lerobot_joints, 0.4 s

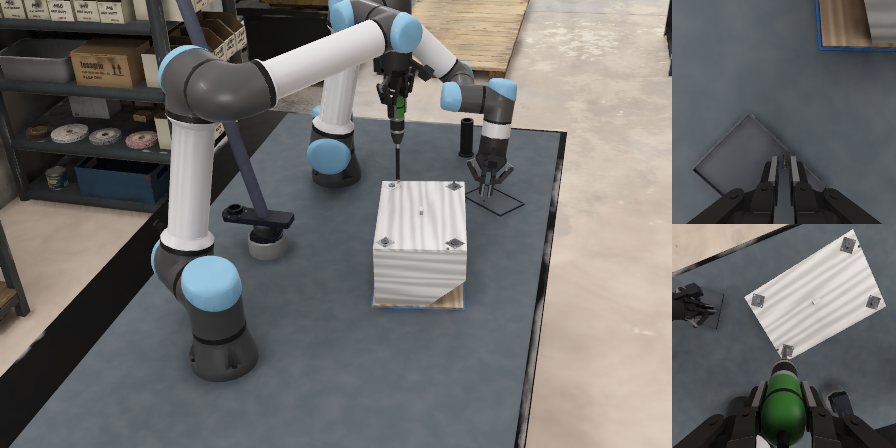R joints 51 13 71 84 90 71, 324 120 377, 0 0 -100, -34 -94 0, 35. L joints -13 12 124 127 79 -96, 518 341 53, -8 -22 -97, -99 -12 11, 11. Camera 736 -1582 1143, -28 80 -53, 95 29 -6
{"right_j1.pos": 51.1, "right_j2.pos": 13.1, "right_j3.pos": 71.0, "right_j4.pos": 84.1, "right_j5.pos": 90.0, "right_j6.pos": 71.1, "right_grip.pos": 41, "left_j1.pos": -13.1, "left_j2.pos": 11.7, "left_j3.pos": 123.5, "left_j4.pos": 127.3, "left_j5.pos": 78.7, "left_j6.pos": -96.3, "left_grip.pos": 12}

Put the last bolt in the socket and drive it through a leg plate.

{"right_j1.pos": 51.1, "right_j2.pos": 12.9, "right_j3.pos": 71.9, "right_j4.pos": 84.9, "right_j5.pos": 90.1, "right_j6.pos": 71.1, "right_grip.pos": 29, "left_j1.pos": -13.1, "left_j2.pos": 11.7, "left_j3.pos": 123.5, "left_j4.pos": 127.3, "left_j5.pos": 78.7, "left_j6.pos": -96.4, "left_grip.pos": 12}
